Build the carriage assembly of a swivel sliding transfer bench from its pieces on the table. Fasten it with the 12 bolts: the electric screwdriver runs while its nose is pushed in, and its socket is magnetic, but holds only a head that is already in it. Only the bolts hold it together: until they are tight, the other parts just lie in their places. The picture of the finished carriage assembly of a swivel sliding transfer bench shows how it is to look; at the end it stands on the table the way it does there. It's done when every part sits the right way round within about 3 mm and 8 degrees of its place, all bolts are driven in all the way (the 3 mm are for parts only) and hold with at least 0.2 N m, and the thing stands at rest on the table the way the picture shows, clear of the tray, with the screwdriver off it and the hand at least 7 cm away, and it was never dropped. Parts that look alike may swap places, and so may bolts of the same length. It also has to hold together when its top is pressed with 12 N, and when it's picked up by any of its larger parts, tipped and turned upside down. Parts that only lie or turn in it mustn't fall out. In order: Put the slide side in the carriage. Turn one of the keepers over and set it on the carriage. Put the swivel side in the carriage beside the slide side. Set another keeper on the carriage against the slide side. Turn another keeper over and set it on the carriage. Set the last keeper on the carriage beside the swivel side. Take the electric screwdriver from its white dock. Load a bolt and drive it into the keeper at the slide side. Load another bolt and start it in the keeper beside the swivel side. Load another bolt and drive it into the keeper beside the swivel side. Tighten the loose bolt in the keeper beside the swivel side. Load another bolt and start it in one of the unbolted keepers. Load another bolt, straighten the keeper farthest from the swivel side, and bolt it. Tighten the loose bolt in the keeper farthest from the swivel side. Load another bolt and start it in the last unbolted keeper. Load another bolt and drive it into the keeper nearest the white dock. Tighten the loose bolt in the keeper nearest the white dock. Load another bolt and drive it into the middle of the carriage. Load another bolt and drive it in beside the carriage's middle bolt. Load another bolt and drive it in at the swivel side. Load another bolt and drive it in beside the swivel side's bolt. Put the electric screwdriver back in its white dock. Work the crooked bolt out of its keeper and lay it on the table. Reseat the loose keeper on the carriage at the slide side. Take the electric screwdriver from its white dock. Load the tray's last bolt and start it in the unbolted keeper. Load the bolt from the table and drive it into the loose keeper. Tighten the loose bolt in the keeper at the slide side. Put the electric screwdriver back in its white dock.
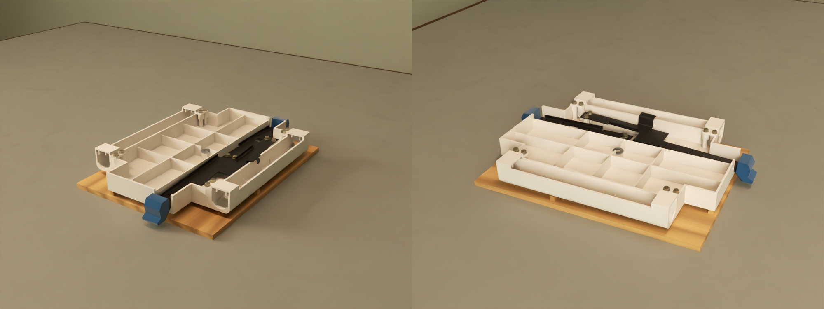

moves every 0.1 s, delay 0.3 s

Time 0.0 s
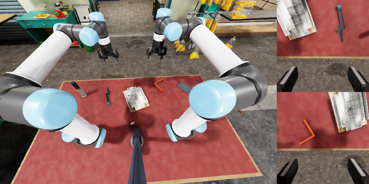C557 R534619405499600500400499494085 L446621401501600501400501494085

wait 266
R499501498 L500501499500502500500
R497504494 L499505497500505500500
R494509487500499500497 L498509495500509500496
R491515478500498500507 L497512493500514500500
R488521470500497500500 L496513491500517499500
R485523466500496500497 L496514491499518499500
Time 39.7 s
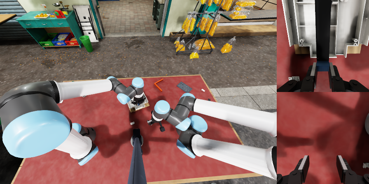C557 R531689300499600499407499464050 L505689341501600498593500536020

L504525499
L501519500
L500510501
L500503501
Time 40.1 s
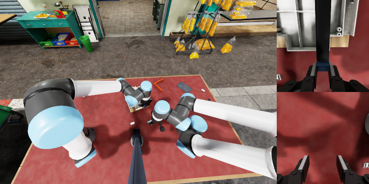C557 R531689300499600499407499464050 L514698339501600498593499536020

hold
hold
hold
hold
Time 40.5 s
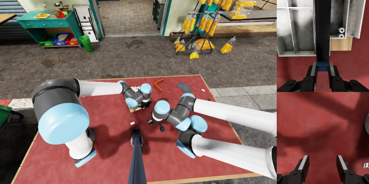C557 R531689300499600499407499464050 L514701339502600498593499536020

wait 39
L500501500501499500500
L499503501501499501500
L498505502500499502500
hold
hold
hold
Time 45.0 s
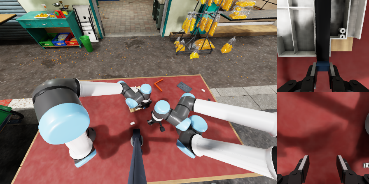C557 R531689300499600499407499464050 L514702339501600499593499537020

L500501500
L500502500
L500502500
L500502500
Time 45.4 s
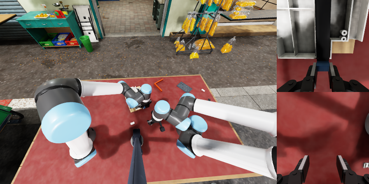C557 R531689300499600499407499464050 L514703340500600498593500537020

hold
L500501500
L500502500
L500502500
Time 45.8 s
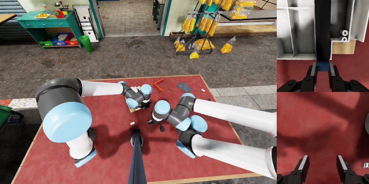C557 R531689300499600499407499464050 L514704340500600499593500537020

hold
L500501500
L500502500
L500502500
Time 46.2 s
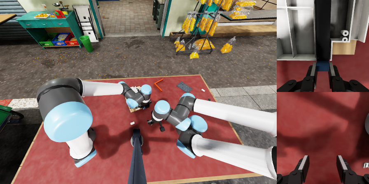C557 R531689300499600499407499464050 L514705340500600499593500537020

L500502500
hold
L500502500
hold
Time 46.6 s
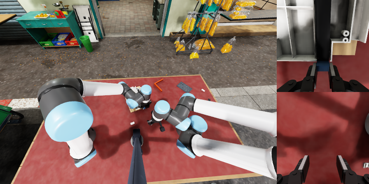C557 R531689300499600499407499464050 L514705340500600499593500537020

L500502500
hold
L500502500
hold
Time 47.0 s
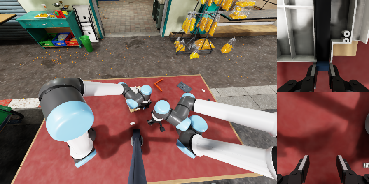C557 R531689300499600499407499464050 L514706340500600498593500537020

L500502500
hold
L500502500
hold
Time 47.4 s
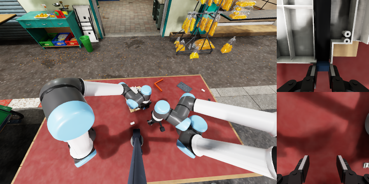C557 R531689300499600499407499464050 L514707340500600499593500537020

L500502500
L500502500
hold
hold
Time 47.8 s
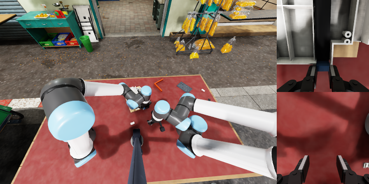C557 R531689300499600499407499464050 L514708340500600499593500537020

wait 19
L500501500
L500501500500501500500
hold
hold
L500500500
hold
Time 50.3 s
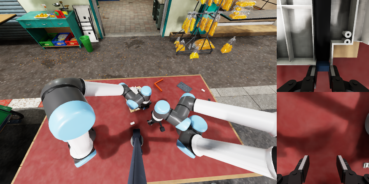C557 R531689300499600499407499464050 L514708340500600499593500536020

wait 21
L500500500500500500515
L500499500500500500505
hold
hold
L500500500500500500507
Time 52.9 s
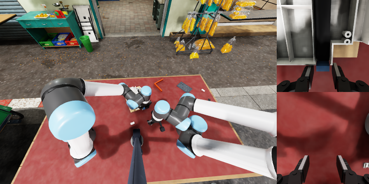C557 R531689300499600499407499464050 L514708340500600499593500536025

hold
hold
hold
hold
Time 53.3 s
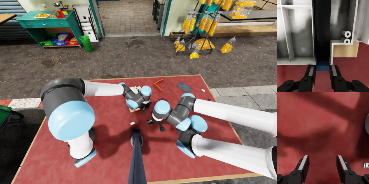C557 R531689300499600499407499464050 L514708340500600499593500536031

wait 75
R501498500 L500499500
R501492500 L500493500
R500484500 L500484499
R500474500 L498473497
R500469500 L494468492500500500505
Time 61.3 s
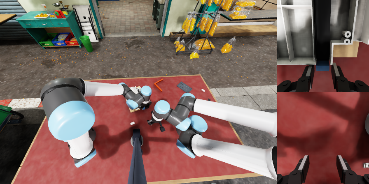C557 R532689300499600499407499464050 L514707340500600499593500536032

R500474500 L485472481
R499484500 L476481471499500500509
L471489464
L469495461500500500513
